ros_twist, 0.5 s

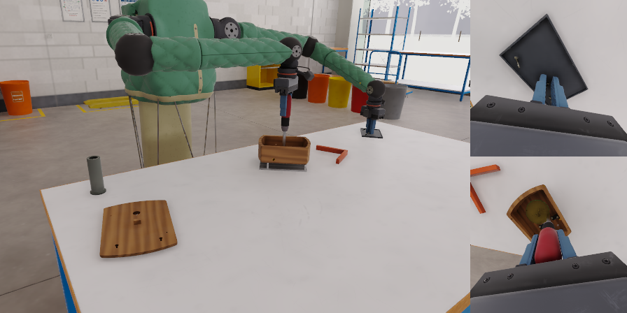R 684 119 211, 0 0 -100, 48 -88 0, 35. L 593 779 16, 0 1 -100, 99 -13 0, 12. Camera 1578 -705 477, -78 53 -34, 56 83 1

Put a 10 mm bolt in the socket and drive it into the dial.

right_twist: {linear: {x: 0.000, y: 0.000, z: 0.000}, angular: {x: 0.00, y: 0.00, z: 0.00}}
right_gripper: {position: 0.001}
left_twist: {linear: {x: 0.000, y: 0.000, z: 0.003}, angular: {x: 0.00, y: 0.01, z: 0.00}}
left_gripper: {position: 0.015}
